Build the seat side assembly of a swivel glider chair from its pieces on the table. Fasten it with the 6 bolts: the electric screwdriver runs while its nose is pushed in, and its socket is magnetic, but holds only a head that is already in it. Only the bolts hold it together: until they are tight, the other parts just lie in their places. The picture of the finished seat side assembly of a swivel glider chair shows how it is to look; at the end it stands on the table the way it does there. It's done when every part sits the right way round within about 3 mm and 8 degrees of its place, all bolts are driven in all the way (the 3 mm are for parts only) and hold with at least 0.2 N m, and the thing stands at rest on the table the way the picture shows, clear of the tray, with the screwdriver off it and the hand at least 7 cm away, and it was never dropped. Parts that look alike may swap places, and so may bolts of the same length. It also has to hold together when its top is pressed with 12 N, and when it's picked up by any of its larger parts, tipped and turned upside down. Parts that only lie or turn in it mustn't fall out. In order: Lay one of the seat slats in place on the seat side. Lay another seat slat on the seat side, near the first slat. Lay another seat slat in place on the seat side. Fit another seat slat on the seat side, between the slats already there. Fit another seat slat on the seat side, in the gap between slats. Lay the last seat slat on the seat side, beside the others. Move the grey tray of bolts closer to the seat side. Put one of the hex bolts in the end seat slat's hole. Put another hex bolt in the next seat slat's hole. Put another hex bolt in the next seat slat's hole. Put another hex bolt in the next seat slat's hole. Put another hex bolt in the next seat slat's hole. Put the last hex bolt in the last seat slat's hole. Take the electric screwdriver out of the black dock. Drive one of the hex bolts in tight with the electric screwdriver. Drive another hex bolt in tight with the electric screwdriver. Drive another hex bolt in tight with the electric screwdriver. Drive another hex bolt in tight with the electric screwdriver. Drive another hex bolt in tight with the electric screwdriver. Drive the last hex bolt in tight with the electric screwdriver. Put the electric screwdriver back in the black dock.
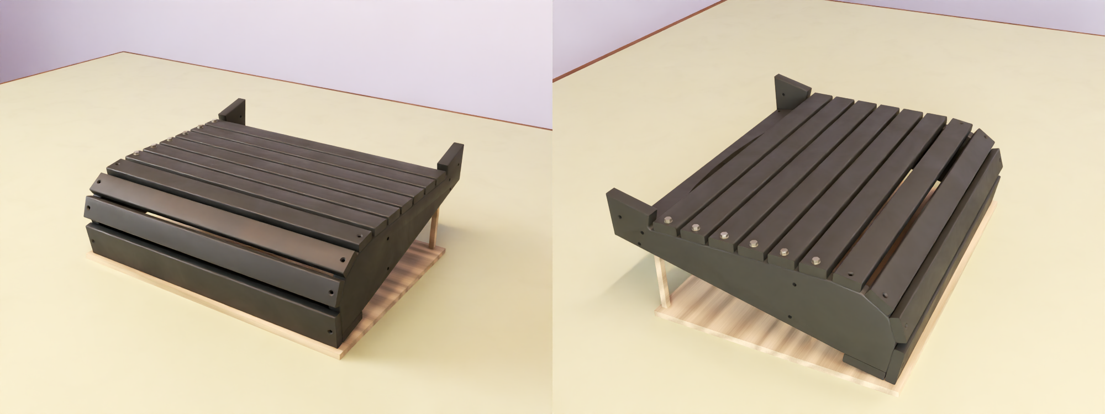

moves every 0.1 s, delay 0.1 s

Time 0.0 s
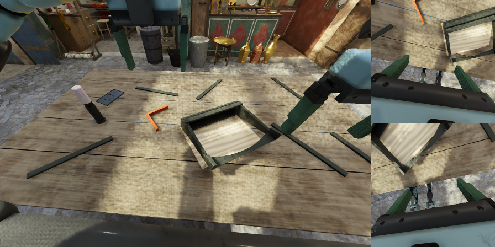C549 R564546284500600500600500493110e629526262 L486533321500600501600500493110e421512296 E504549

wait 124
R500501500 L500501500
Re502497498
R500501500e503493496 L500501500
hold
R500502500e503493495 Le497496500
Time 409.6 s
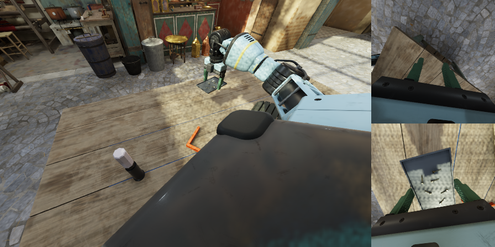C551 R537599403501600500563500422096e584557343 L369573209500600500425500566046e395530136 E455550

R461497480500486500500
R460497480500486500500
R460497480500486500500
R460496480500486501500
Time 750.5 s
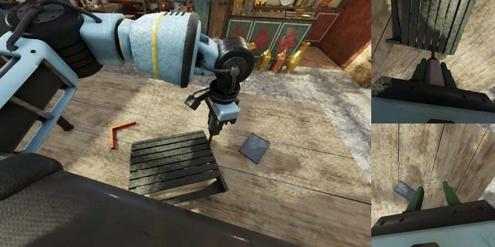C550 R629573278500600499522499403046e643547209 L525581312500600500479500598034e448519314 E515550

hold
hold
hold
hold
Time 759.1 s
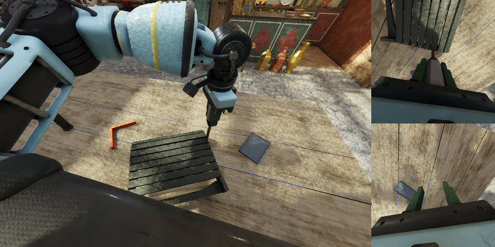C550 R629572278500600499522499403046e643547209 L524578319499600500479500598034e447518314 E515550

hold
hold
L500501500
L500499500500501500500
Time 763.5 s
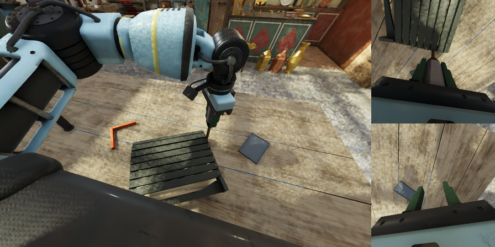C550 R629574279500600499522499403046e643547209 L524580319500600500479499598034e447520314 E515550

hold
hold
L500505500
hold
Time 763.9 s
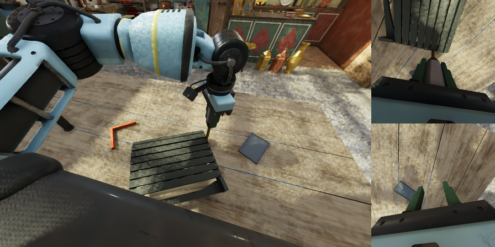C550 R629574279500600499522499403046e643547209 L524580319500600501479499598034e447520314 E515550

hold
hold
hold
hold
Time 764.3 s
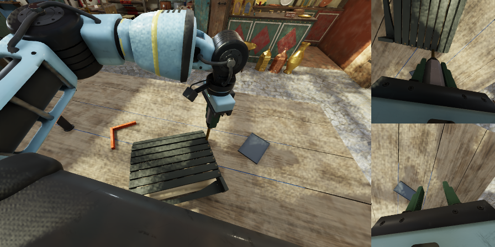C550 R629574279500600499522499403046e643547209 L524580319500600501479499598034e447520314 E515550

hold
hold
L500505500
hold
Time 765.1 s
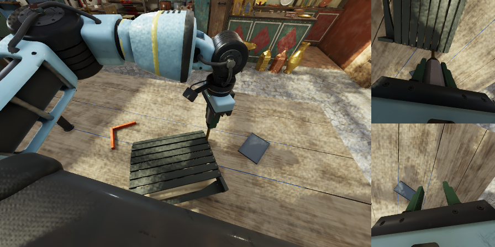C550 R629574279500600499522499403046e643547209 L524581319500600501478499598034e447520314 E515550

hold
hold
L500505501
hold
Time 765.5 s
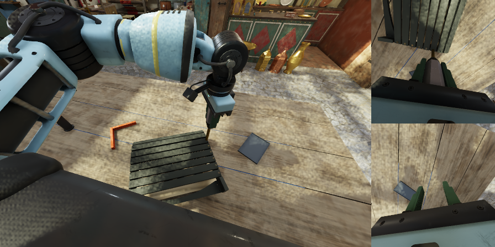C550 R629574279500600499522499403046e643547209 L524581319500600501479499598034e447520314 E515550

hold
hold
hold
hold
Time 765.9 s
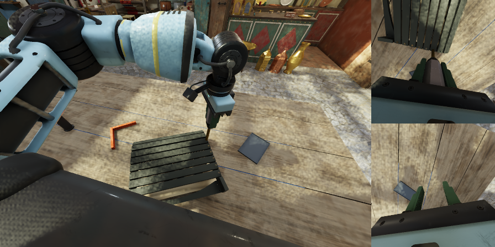C550 R629574279500600499522499403046e643547209 L524581319500600501479499598034e447520315 E515550

L500505500
hold
hold
hold
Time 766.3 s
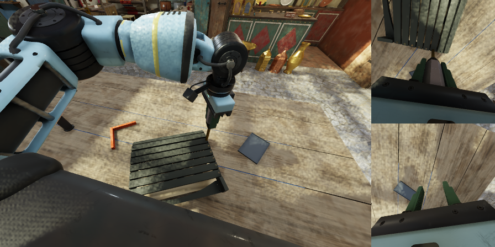C550 R629574279500600499522499403046e643547209 L524581319500600501479499598034e447520315 E515550

hold
hold
hold
L500505500
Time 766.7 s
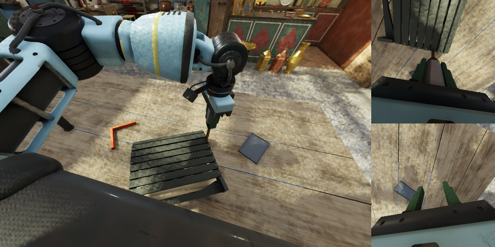C550 R629574279500600499522499403046e643547209 L524581319500600501479499598034e447520315 E515550

hold
hold
hold
hold
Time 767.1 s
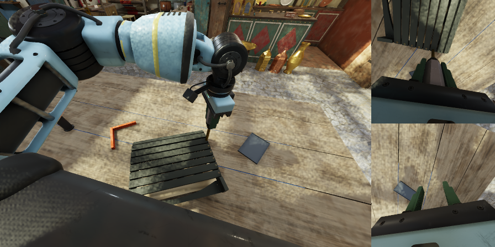C550 R629574279500600499522499403046e643547209 L524581319500600501479499598034e447521315 E515550

L500505501
hold
hold
L500504500
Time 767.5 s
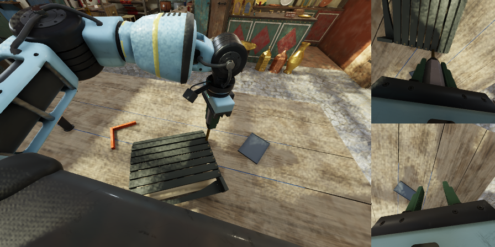C550 R629574279500600499522499403046e643547209 L524582319500600501479499598034e447521315 E515550

hold
hold
L500505500
hold
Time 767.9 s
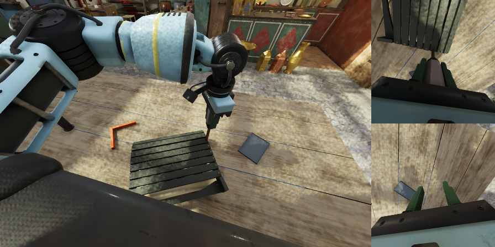C550 R629574279500600499522499403046e643547209 L524582319500600501479499598034e447521315 E515550

hold
hold
L500505500
hold
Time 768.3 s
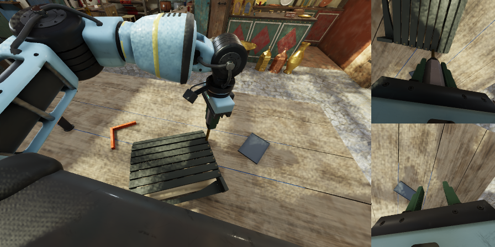C550 R629574279500600499522499403046e643547209 L524582319500600501478499598034e447521315 E515550

hold
hold
hold
hold
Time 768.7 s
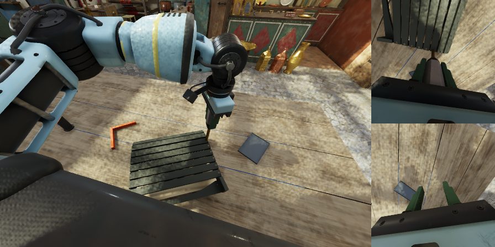C550 R629574279500600499522499403046e643547209 L524582319500600501478499598034e447521315 E515550

hold
hold
hold
hold
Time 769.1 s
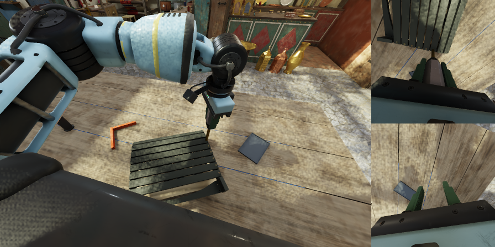C550 R629574279500600499522499403046e643547209 L524582319500600501478499598034e447521315 E515550

hold
hold
hold
hold
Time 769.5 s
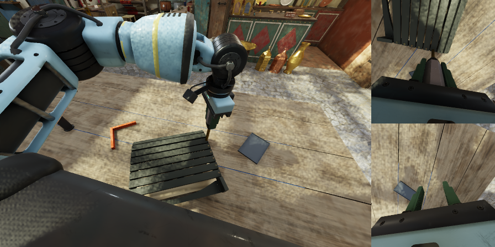C550 R629574279500600499522499403046e643547209 L524582319500600501478499598034e447521315 E515550

hold
hold
hold
hold
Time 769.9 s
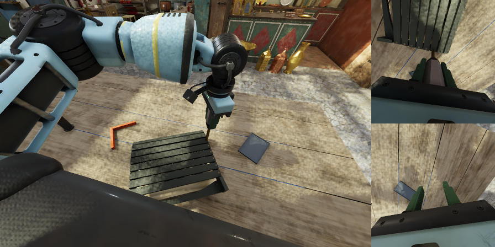C550 R629574279500600499522499403046e643547209 L524582319500600501478499598034e447521315 E515550

hold
hold
hold
hold
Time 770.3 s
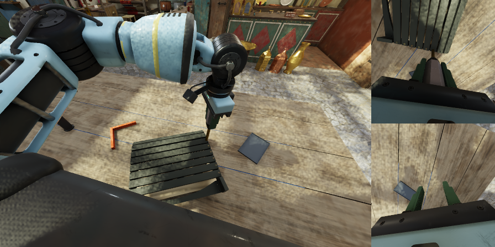C550 R629574279500600499522499403046e643547209 L524582319500600501478499598034e447521315 E515550

hold
hold
hold
hold
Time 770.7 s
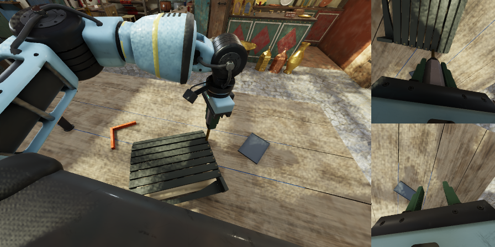C550 R629574279500600499522499403046e643547209 L524582319500600501478499598034e447521315 E515550

hold
hold
hold
hold
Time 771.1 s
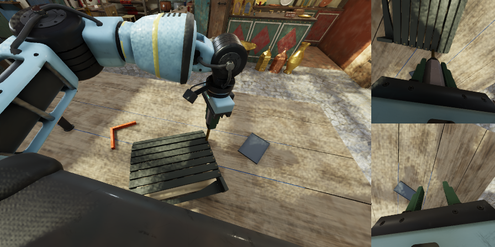C550 R629574279500600499522499403046e643547209 L524582319500600501478499598034e447521315 E515550

hold
hold
hold
hold
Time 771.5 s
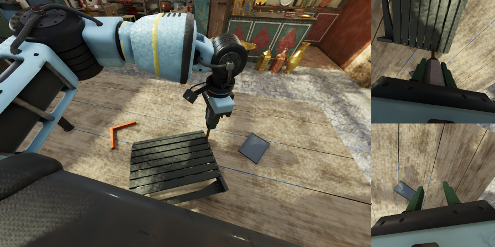C550 R629574279500600499522499403046e643547209 L524582319500600501478499598034e447521315 E515550

hold
hold
hold
hold
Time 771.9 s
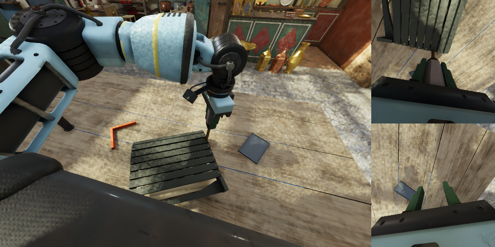C550 R629574279500600499522499403046e643547209 L524582319500600501478499598034e447521315 E515550

hold
hold
hold
hold
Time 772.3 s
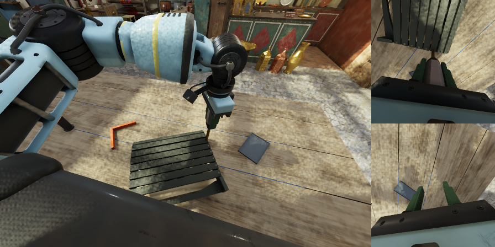C550 R629574279500600499522499403046e643547209 L524582319500600501478499598034e447521315 E515550

hold
hold
hold
hold
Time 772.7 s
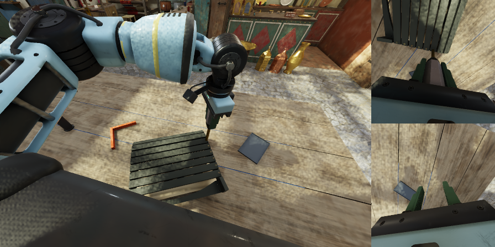C550 R629574279500600499522499403046e643547209 L524582319500600501478499598034e447521315 E515550

hold
hold
hold
hold
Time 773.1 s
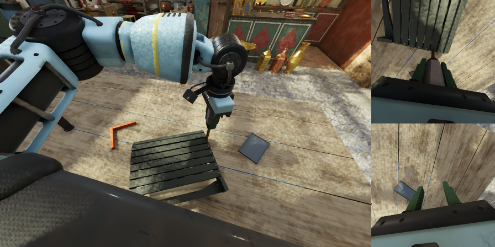C550 R629574279500600499522499403046e643547209 L524582319500600501478499598034e447521315 E515550

hold
hold
hold
hold
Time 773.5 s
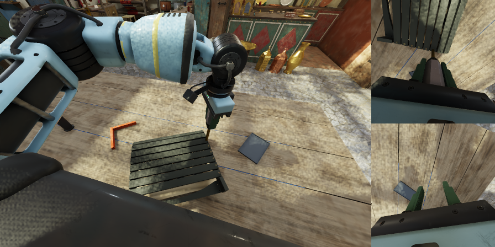C550 R629574279500600499522499403046e643547209 L524582319500600501478499598034e447521315 E515550

hold
L500503500
L500500500
L500496500
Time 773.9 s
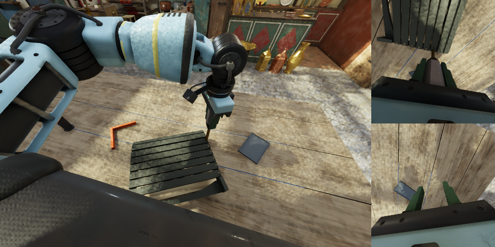C550 R629574279500600499522499403046e643547209 L524582319500600501478499598034e447521315 E515550

L499492500
L497487501
L489482502
L479485504e480490498
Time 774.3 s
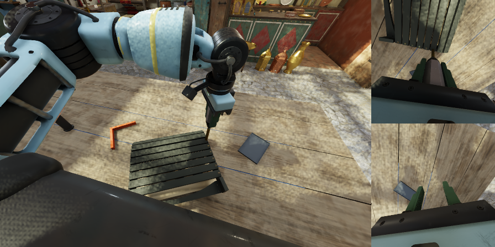C551 R629574278500600499522499403046e643547209 L523578319500600501479499598034e446519314 E515550

L468490506
L458494508499500500500
L452496509
L450500510
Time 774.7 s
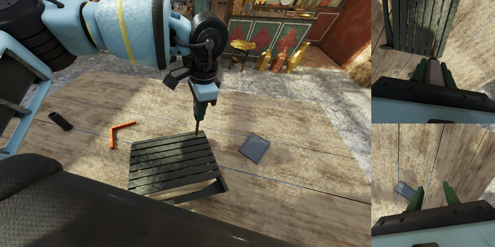C551 R629573278500600499522499403046e643547209 L510573321500600501479499598034e433516313 E515550

L450500510e454502491
L450499509
L449499509
L449500509
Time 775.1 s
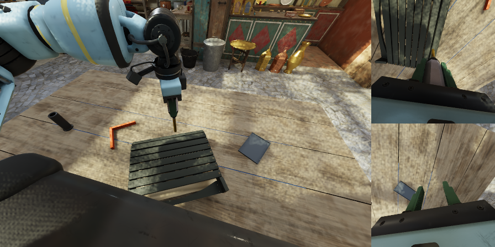C551 R629573278500600499522499403046e643547209 L489573325500600500479500598034e412518310 E515550

L450500510
L450500510e462506480
L450499510
L450499510
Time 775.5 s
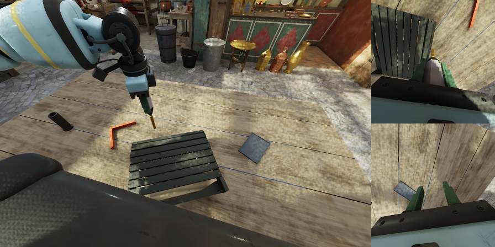C551 R629573278500600499522499403046e643547209 L467574329500600500479500598034e394522302 E515550

L449500510
L449500510
L449499509e474508476
L450499509
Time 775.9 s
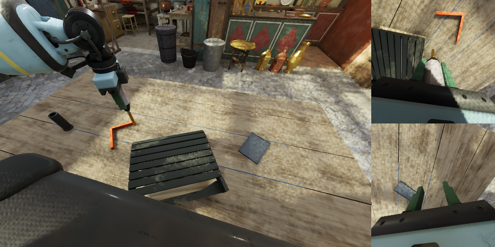C551 R629573278500600499522499403046e643547209 L445574334500600500479500598034e380527292 E515550

L449499510
L449500511
L449499511
L449499510
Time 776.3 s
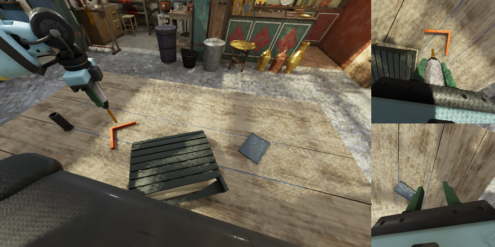C550 R629574278500600499522499403046e643547209 L423574338500600500479500598034e371531282 E515550

L449499509
L450498509
L450498509500500501500
L451499509
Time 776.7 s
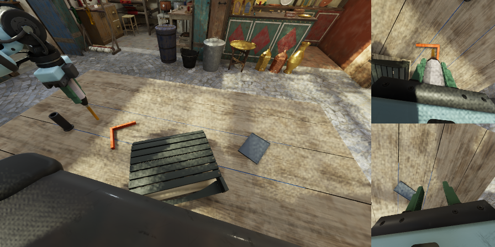C550 R629573278500600499522499403046e643547209 L401574342500600500479500598034e366535275 E515550

L450500510
L450500510
L450500510
L451499510e502495503
